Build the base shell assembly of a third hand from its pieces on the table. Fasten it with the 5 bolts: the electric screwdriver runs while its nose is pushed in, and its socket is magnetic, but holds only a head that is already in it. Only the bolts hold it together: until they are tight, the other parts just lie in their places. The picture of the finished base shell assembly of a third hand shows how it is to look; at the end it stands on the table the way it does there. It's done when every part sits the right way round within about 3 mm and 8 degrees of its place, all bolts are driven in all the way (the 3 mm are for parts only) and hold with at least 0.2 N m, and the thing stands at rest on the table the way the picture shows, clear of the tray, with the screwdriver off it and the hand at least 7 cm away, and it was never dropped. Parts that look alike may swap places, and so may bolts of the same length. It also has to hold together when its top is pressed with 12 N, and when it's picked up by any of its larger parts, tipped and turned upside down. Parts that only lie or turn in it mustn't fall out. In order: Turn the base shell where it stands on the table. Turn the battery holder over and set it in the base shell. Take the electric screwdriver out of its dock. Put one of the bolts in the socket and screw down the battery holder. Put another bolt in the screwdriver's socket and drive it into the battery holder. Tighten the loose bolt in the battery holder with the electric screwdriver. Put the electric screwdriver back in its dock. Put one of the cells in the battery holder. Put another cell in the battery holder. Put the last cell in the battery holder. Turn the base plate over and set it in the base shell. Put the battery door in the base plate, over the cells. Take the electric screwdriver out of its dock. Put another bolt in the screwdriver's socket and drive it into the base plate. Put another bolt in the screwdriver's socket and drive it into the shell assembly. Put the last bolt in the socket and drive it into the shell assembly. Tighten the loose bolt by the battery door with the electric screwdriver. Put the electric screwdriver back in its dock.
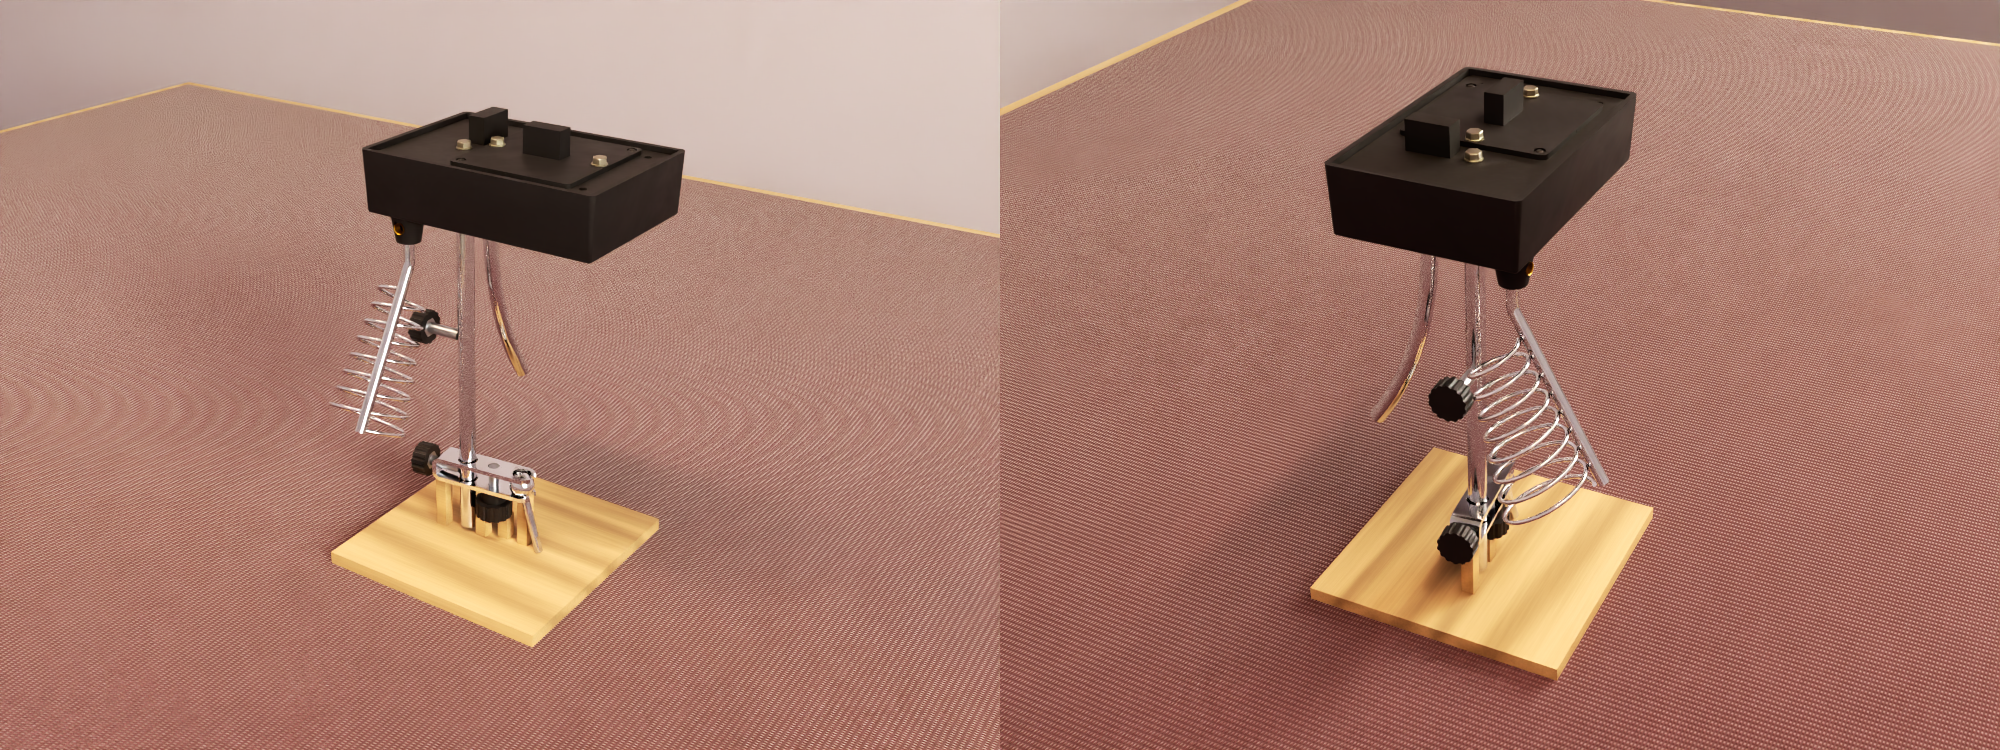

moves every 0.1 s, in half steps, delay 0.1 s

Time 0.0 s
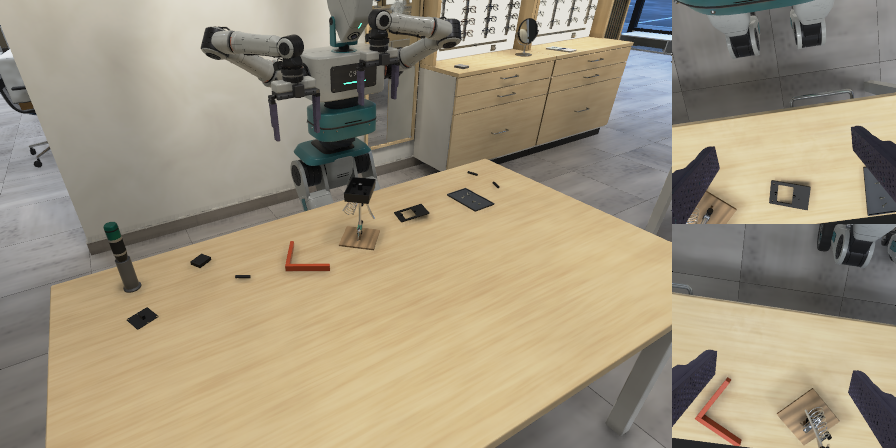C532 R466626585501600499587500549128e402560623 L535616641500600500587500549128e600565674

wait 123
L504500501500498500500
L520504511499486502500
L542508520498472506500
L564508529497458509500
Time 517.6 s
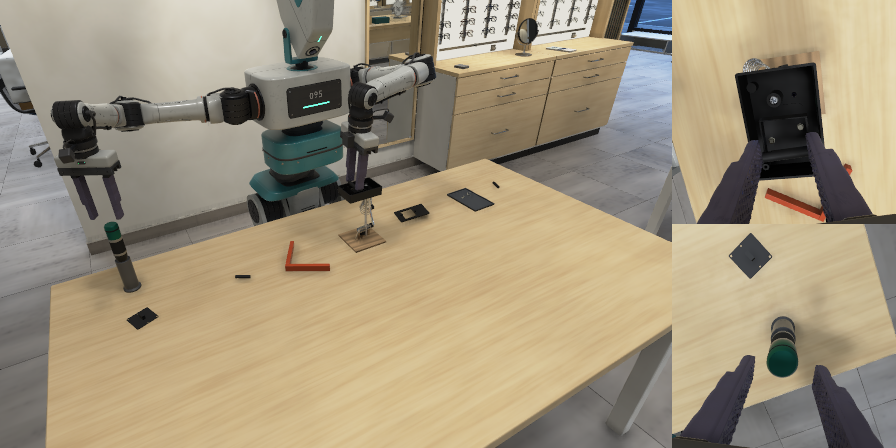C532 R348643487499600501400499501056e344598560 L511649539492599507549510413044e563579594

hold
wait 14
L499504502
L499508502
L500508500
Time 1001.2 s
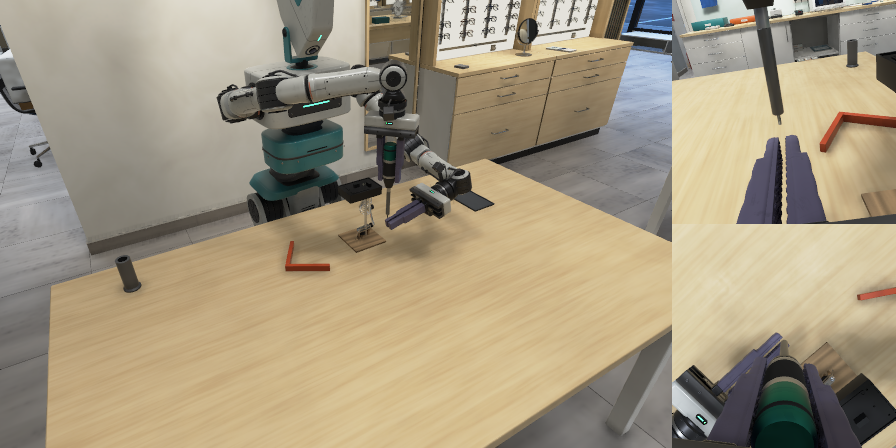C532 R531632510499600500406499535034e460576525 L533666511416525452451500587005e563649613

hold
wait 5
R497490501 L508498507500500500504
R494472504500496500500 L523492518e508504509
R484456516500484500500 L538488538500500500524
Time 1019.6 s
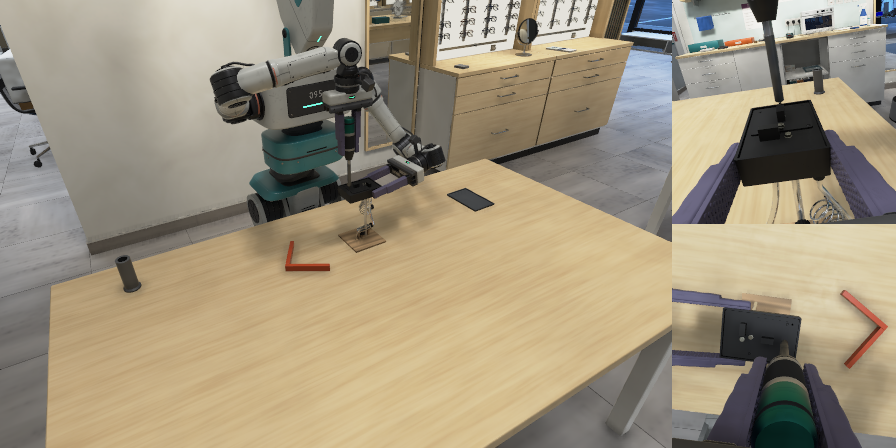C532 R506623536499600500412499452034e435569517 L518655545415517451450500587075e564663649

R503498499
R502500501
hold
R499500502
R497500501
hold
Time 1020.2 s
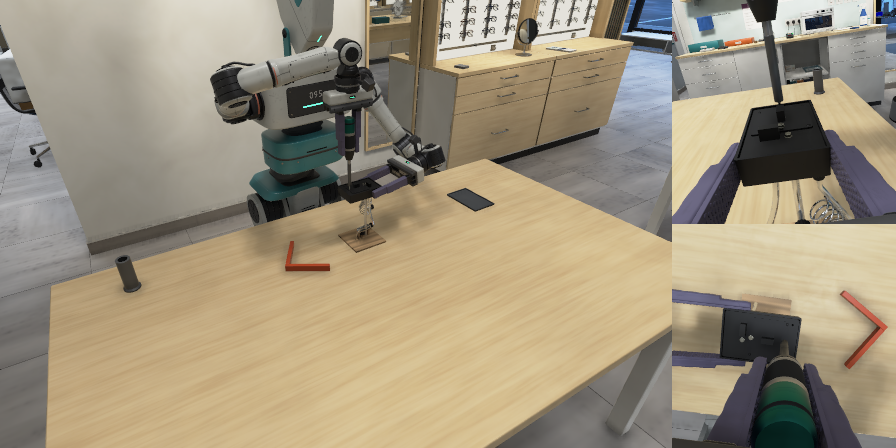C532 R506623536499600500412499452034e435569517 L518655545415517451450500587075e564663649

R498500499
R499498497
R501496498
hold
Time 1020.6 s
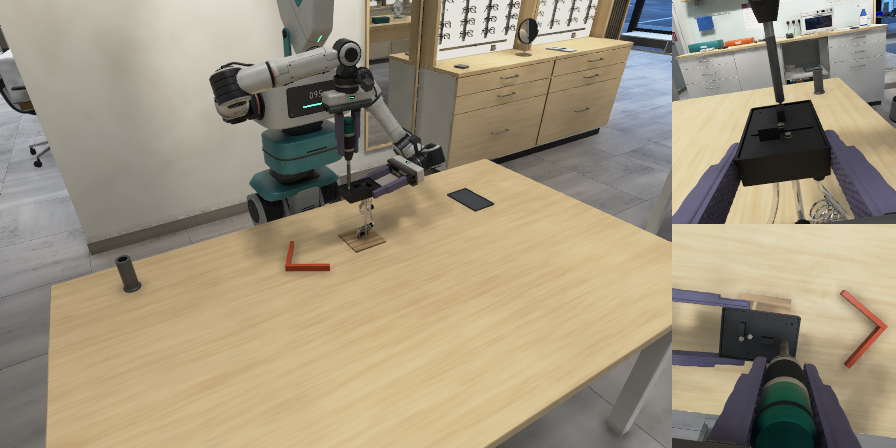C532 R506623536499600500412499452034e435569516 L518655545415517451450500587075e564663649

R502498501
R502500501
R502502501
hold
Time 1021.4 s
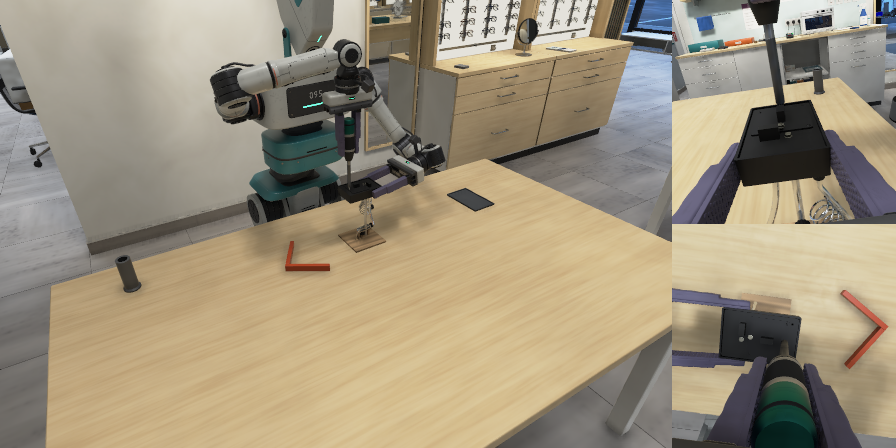C532 R506623536499600500412499452034e435570516 L518655545415517451450500587075e564663649

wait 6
R501498498
R501500498
R501504498
R500504500
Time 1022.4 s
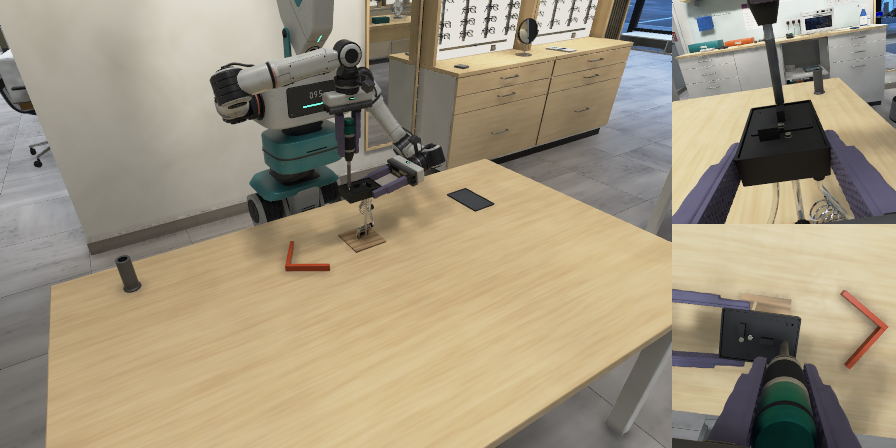C532 R506624536499600500412499452034e435570516 L518655545415517451450500587075e564663649

R500502500
hold
R500500500
hold
hold
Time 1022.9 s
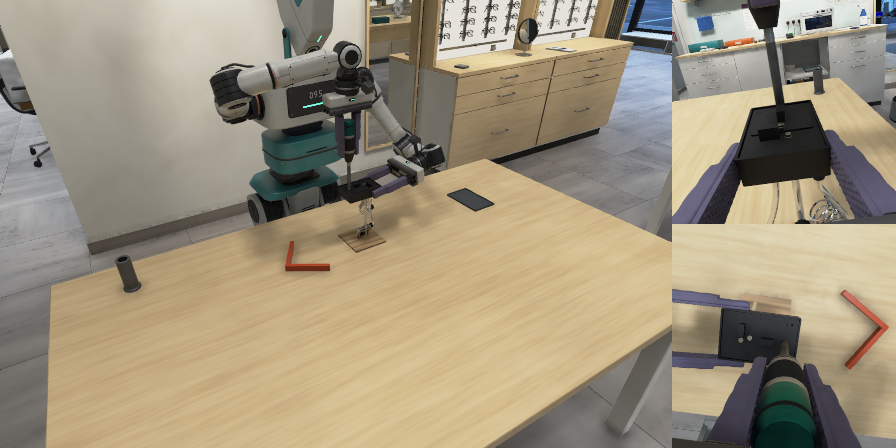C532 R506624536499600500412499452034e435570516 L518655545415517451450500587075e564663649

R501500498
hold
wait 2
R500502500
R500504500
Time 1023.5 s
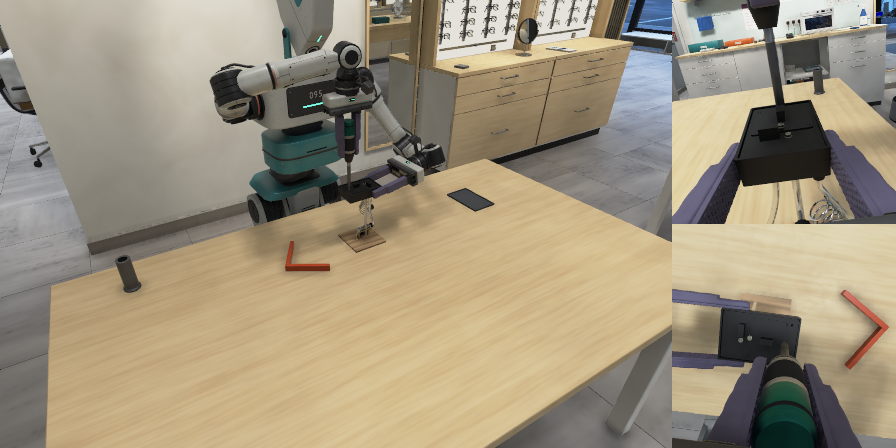C532 R506624536499600501412499452034e435570516 L518655545415517451450500587075e564663649

R500506500
R500508500
R500510500
hold
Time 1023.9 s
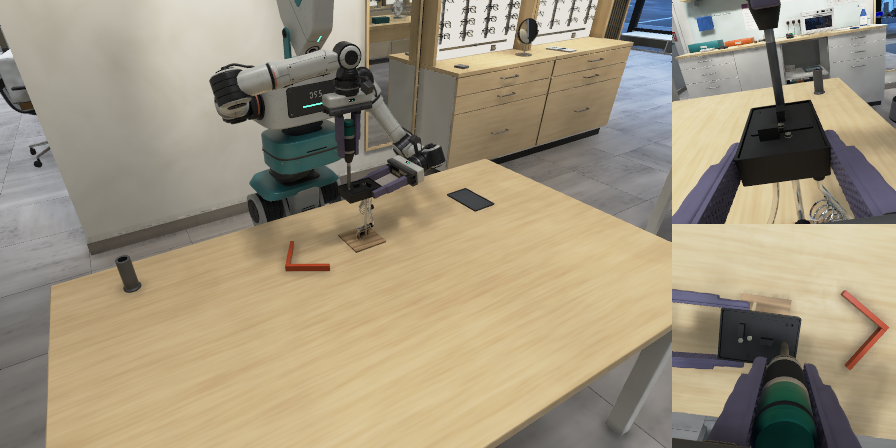C532 R506625536499600500412499452034e435570516 L518655545415517451450500587075e564663649

hold
R501508498
hold
R501508498
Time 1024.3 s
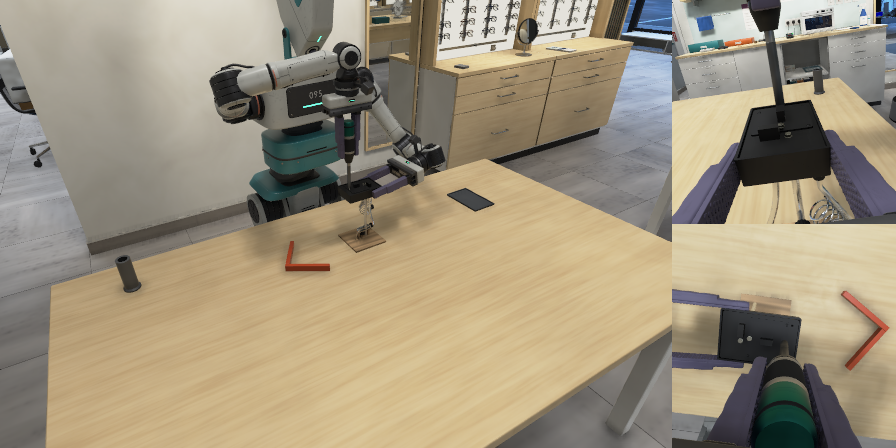C532 R506625536499600500412499452034e435570516 L518655545415517451450500587075e564663649

hold
R503508499
hold
hold
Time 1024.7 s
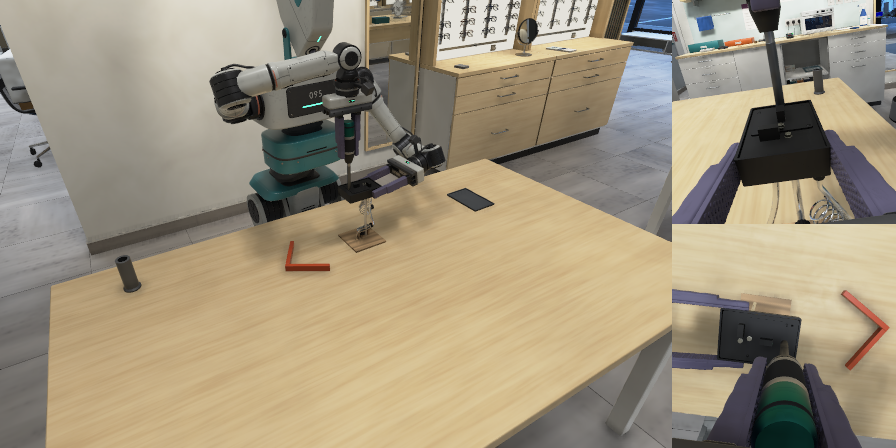C532 R506625536499600500412499452034e435570516 L518655545415517451450500587075e564663649

R500508500
hold
R500508500
R501508498
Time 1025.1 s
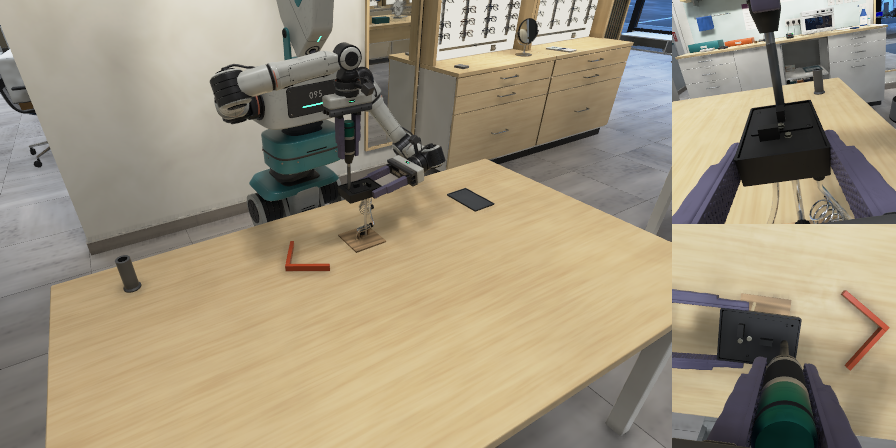C532 R506625536499600500412499452034e435570516 L518655545415517451450500587075e564663649

hold
R501508498
hold
R498508499
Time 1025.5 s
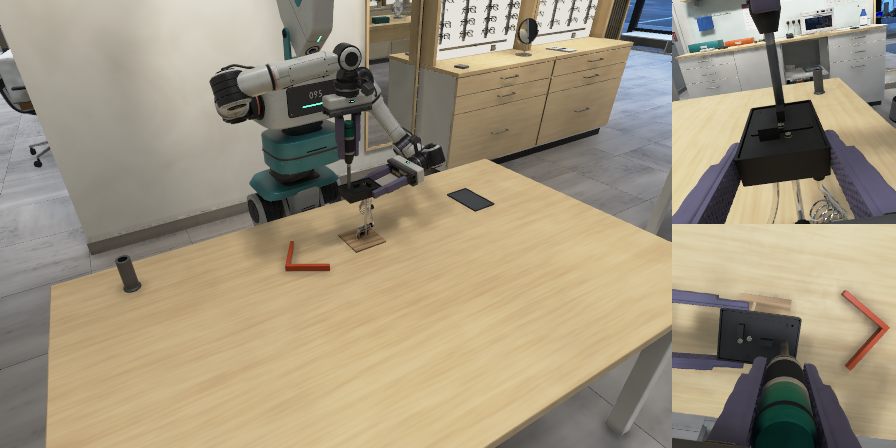C532 R506625536499600500412499452034e435571516 L518655545415517451450500587075e564663649

R500508500
hold
hold
hold
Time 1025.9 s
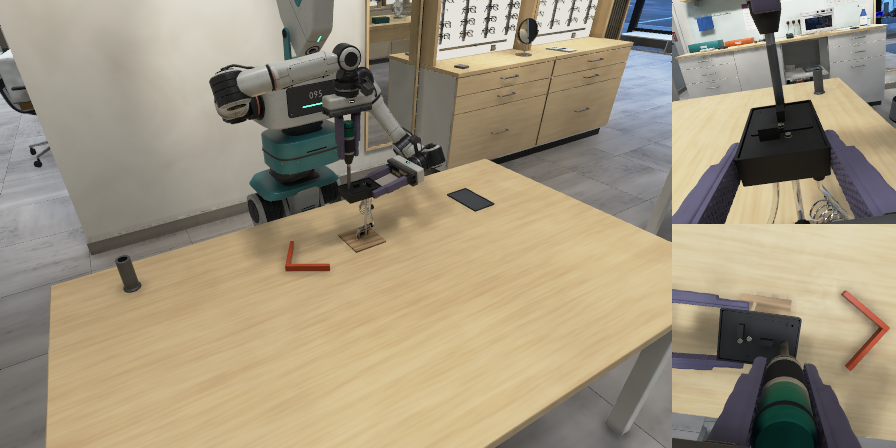C532 R506626536499600500412499452034e435571516 L518655545415517451450500587075e564663649

R501508498
hold
R499508497
hold
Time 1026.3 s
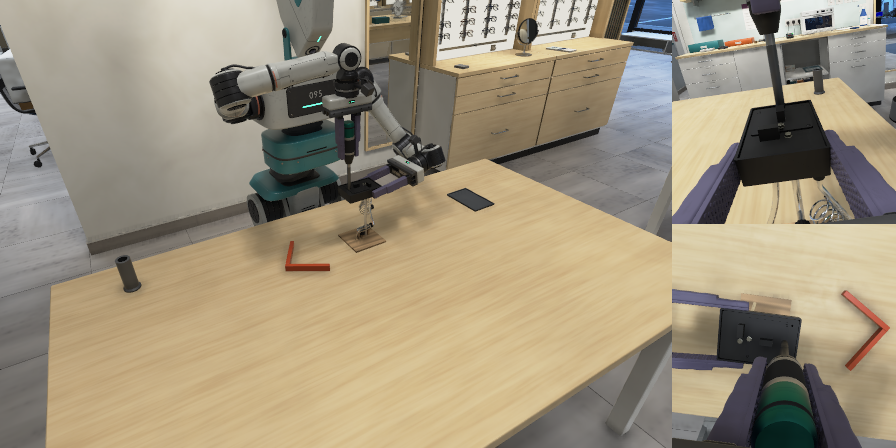C532 R506626536499600500413499452034e435571516 L518655545415517451450500587075e564663649

R498508499
hold
hold
R501508498
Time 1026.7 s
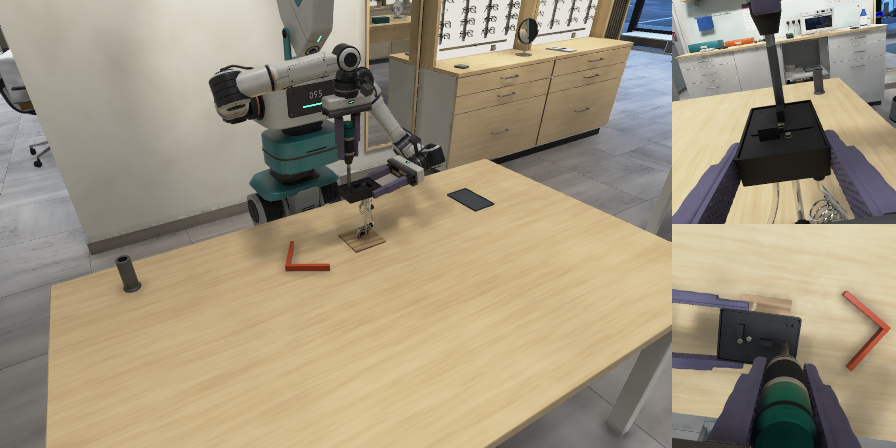C532 R506626536500600500413500452034e435571516 L518655545415517451450500587075e564663649

hold
R501510498
hold
hold
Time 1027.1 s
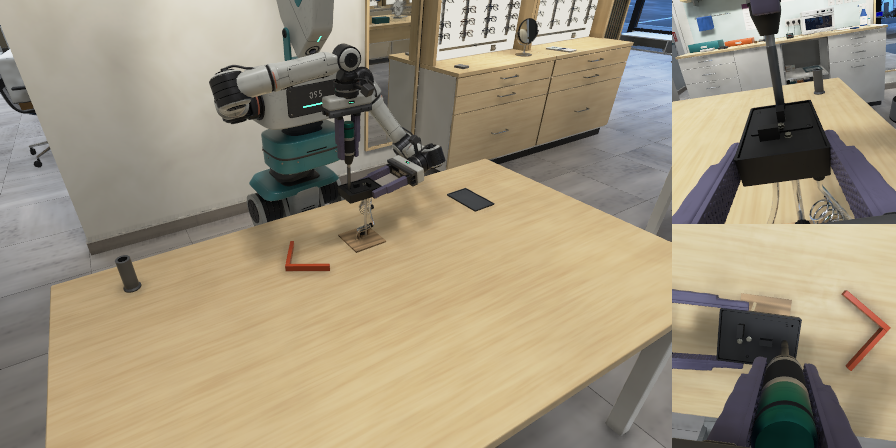C532 R506626536499600500412500452034e435571516 L518655545415517451450500587075e564663649

hold
hold
hold
hold
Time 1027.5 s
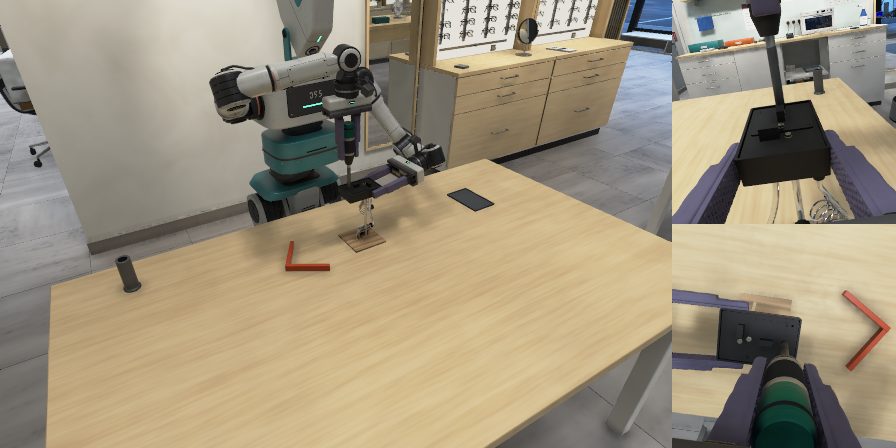C532 R506626536499600501413500451034e435571516 L518655545415517451450500587075e564663649

hold
hold
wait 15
R500504500
R500502500
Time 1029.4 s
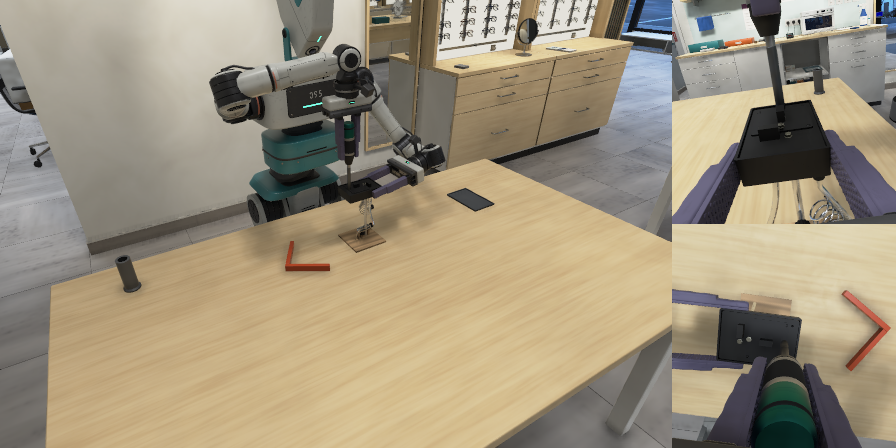C532 R506626536499600500413500452034e435571516 L518655545415517451450500587075e564663649

R501500498
R501500498e501492503
Le492506499
hold
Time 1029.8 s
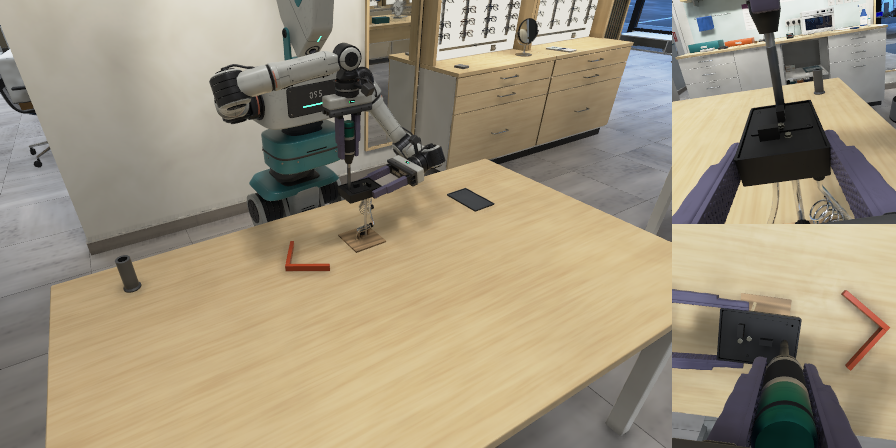C532 R506625536499600501412499452034e435570516 L518655545415517451450500587075e563663649

hold
hold
hold
hold
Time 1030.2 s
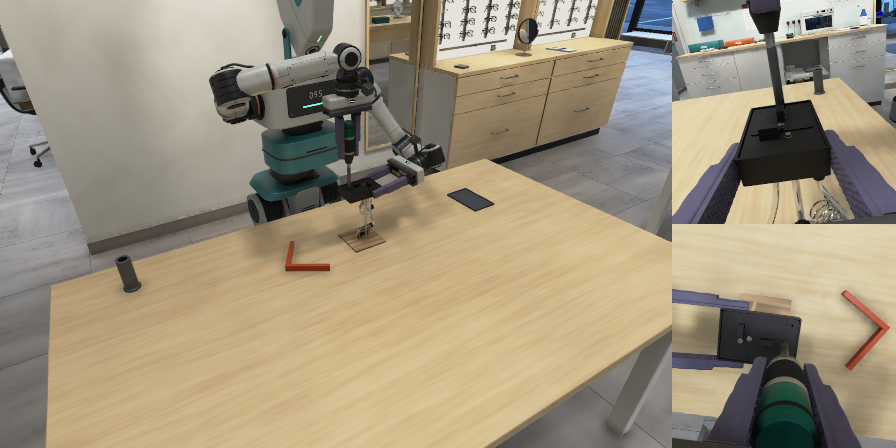C532 R506625536499600500413499452034e435570516 L518655545415517451450500587075e563664649

hold
R500498500
R500492500
R500484500
R501474498
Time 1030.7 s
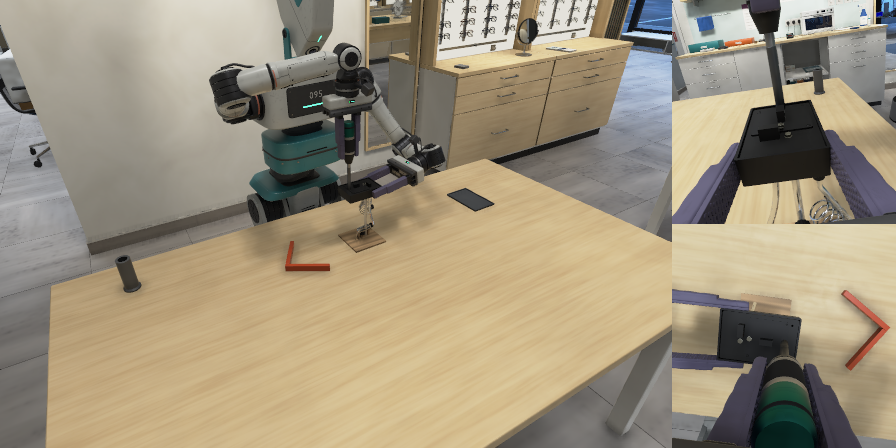C532 R506625536499600501412499452034e435569516 L518655545415517451450500587075e563664649

R506472502
R518480510
R529486516
R534494519
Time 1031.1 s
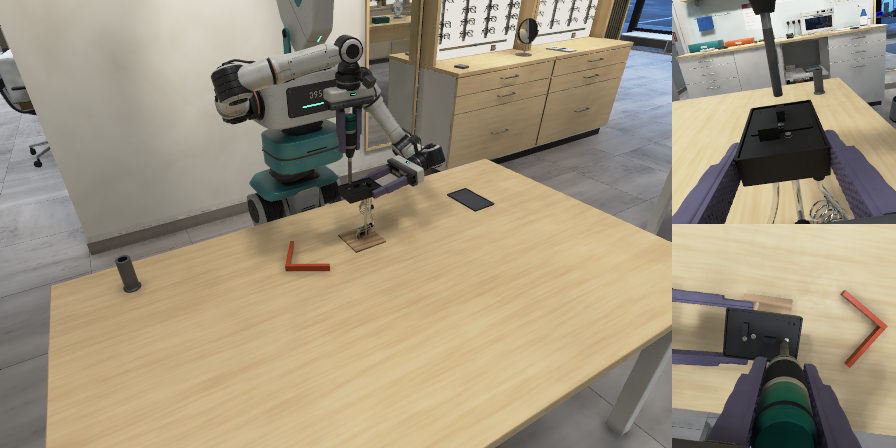C532 R507620537499600501412499452034e437568518 L518655545415517451450500587075e563664649

R537500523
R536506518
R529510514
R515516507
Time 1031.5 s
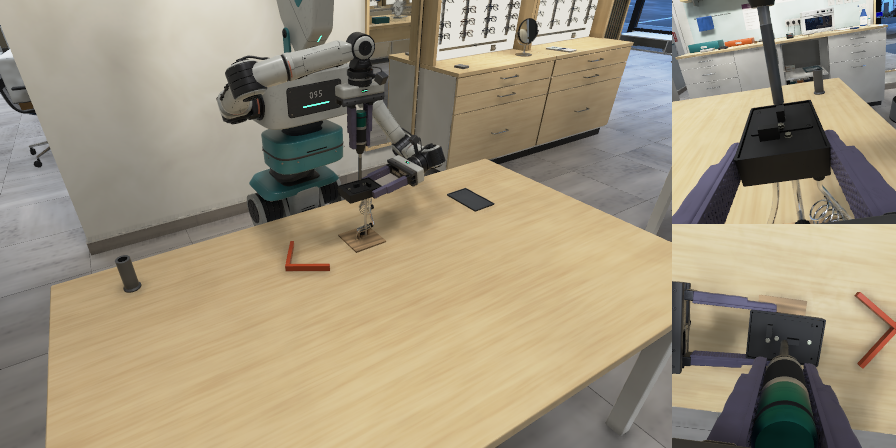C532 R515620541499600500412499452034e445567521 L518655545415517451450500587075e563664649

R504516501
hold
R500502500
hold
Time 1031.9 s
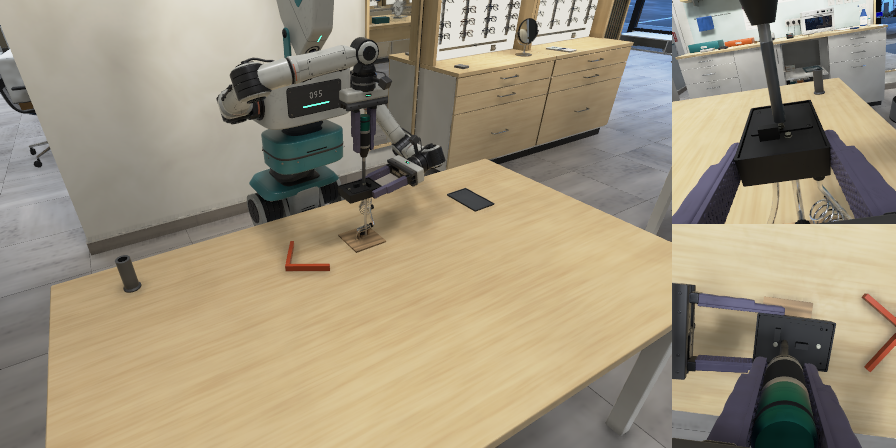C532 R517623542499600500412499452034e446568521 L518655545415517451450500587075e563664649

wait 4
R501500498
R498502499
R498504499
R498504499
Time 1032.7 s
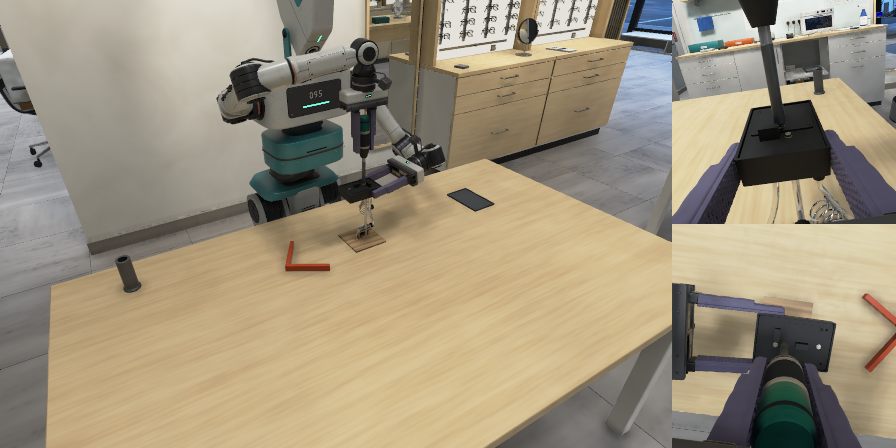C532 R517624542499600500412499452034e446568521 L518655545415517451450500587075e563664649

R499504497
R498506499
hold
hold
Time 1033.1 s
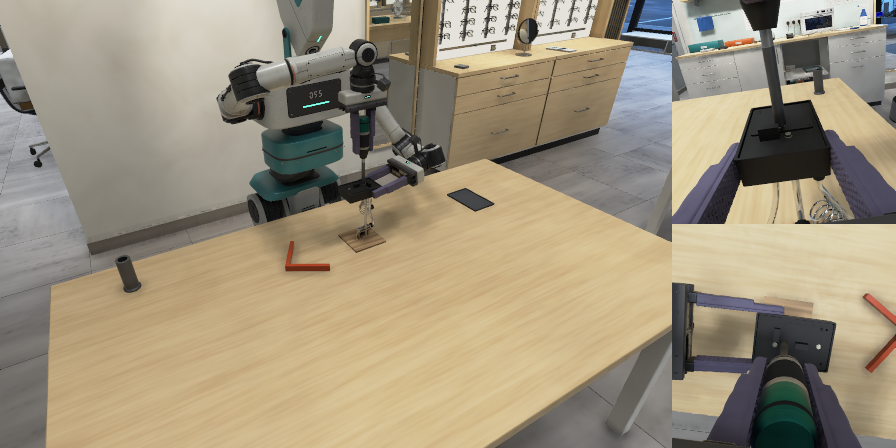C532 R516624542500600500412500452034e446568520 L518655545415517451450500587075e563664649

R500506500
R500508500
hold
R500508500
